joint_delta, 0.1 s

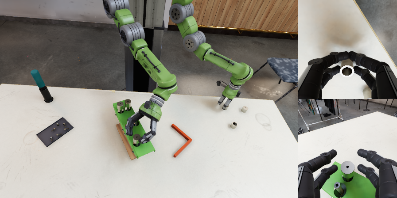R joints -34 39 13 30 96 77 -27, 735 4 950, 75 -46 -47, -52 -85 -1, 41, tips 18 -28 147, 18 28 147, -18 30 147, -18 -30 147. L joints 45 2 32 58 37 -113 -48, 393 509 786, 0 0 -100, -77 64 0, 0, tips 18 8 142, 18 -4 140, -18 -20 146, -18 20 146. Torso joints 761. Base. Camera 1100 17 1591, -66 4 -75, -2 100 7

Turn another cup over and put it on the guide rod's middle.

R494476527519501520475501t500500499i500500500m500500500r500501500 L499492518507512476513500t500496498i500506497m500524490r500476490 B500500500
